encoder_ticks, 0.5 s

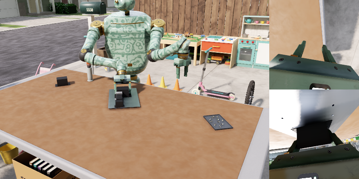R joints 71 16 -90 91 41 -84 105, 589 -10 35, 70 8 -71, -12 99 -1, 82. L joints 65 -12 43 87 28 -165 64, 541 377 133, 0 0 -100, -60 80 0, 56. Torso joints 268. Base. Camera 2100 152 662, -93 -5 -37, -4 100 -3
2852,2225,1029,3078,2514,1088,3238,82,2785,1909,2542,3037,2369,169,2774,56,268,0,0,2048

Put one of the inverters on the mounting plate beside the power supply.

2856,2226,1025,3079,2517,1089,3241,92,2783,1910,2541,3036,2369,171,2774,56,268,0,0,2048
